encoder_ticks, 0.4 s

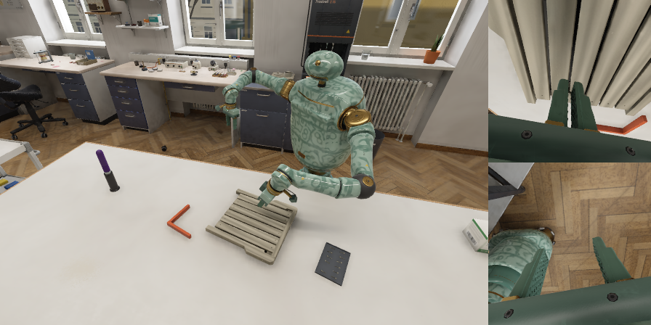R joints 133 80 -125 120 -119 100 -3, 412 -390 151, 0 0 -100, 17 -98 0, 58. L joints 67 48 -54 94 107 -93 0, 573 234 97, 18 -37 -91, 90 44 0, 6. Torso joints 248. Base. Camera 977 821 823, -39 -71 -58, -88 47 0
3559,2958,621,3412,696,3189,2018,58,2809,2597,1434,3112,3265,993,2049,6,248,0,0,2048

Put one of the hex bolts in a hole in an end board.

3559,2958,622,3413,697,3189,2018,58,2840,2467,1383,3088,3185,999,2149,0,248,0,0,2048
